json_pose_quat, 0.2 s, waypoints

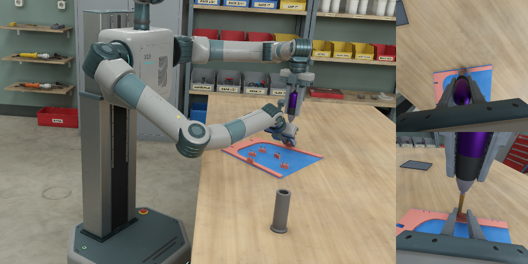R 601 307 28, 5 79 -62, 100 -6 0, 28. L 594 310 157, 0 0 -100, 100 -6 0, 34. Base. Camera 1167 -1331 632, -50 80 -33, 84 54 6
{"right": {"position": [0.601, 0.307, 0.028], "rotation": [0.299, -0.655, -0.616, -0.321], "gripper": 0.028}, "left": {"position": [0.594, 0.310, 0.157], "rotation": [0.000, 0.727, 0.686, -0.001], "gripper": 0.034}, "base": [0.000, 0.000, 0.000]}

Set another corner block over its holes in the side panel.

{"right": {"position": [0.602, 0.308, 0.027], "rotation": [0.299, -0.656, -0.615, -0.319], "gripper": 0.000}, "left": {"position": [0.594, 0.310, 0.169], "gripper": 0.000}}
